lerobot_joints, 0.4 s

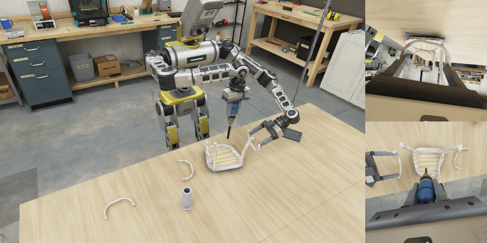R joints 98 13 -85 80 97 -99 68, 463 -10 299, -1 0 -100, 0 -100 0, 35. L joints 59 34 -68 55 126 -81 76, 506 136 119, -20 -82 -54, 95 -29 9, 92. Torso joints 427. Base. Camera 1139 -628 907, -71 38 -60, 46 89 2
{"right_j1.pos": 98.1, "right_j2.pos": 12.6, "right_j3.pos": -84.5, "right_j4.pos": 80.3, "right_j5.pos": 97.2, "right_j6.pos": -98.9, "right_j7.pos": 68.4, "right_grip.pos": 31, "left_j1.pos": 59.3, "left_j2.pos": 34.2, "left_j3.pos": -68.1, "left_j4.pos": 54.7, "left_j5.pos": 125.9, "left_j6.pos": -80.6, "left_j7.pos": 76.4, "left_grip.pos": 84, "t1.pos": 426.6, "forward.pos": 0.0, "left.pos": 0.0, "turn_left.pos": 0.0}

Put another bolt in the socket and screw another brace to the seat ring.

{"right_j1.pos": 98.2, "right_j2.pos": 12.6, "right_j3.pos": -84.4, "right_j4.pos": 80.3, "right_j5.pos": 97.3, "right_j6.pos": -99.0, "right_j7.pos": 68.4, "right_grip.pos": 23, "left_j1.pos": 53.6, "left_j2.pos": 29.8, "left_j3.pos": -66.3, "left_j4.pos": 57.0, "left_j5.pos": 128.8, "left_j6.pos": -76.0, "left_j7.pos": 81.2, "left_grip.pos": 89, "t1.pos": 426.6, "forward.pos": 0.0, "left.pos": 0.0, "turn_left.pos": 0.0}
